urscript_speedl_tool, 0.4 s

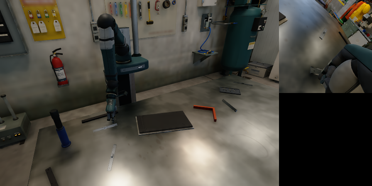R -197 580 744, -2 99 -14, -12 -14 -98, 0, tips 21 44 80, 18 47 124, 6 44 74. Base. Camera 600, -2 47 88, 100 5 0

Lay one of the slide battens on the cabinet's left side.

speedl(in_tool([0.004, 0.001, 0.022, 0.01, 0.01, 0.00]), a=5)
rq_move(255)
set_thumb([0.000, 0.000, 0.000])
set_index([0.000, 0.000, 0.000])
set_middle([0.000, 0.000, 0.000])
set_base([0.000, 0.000, 0.000])
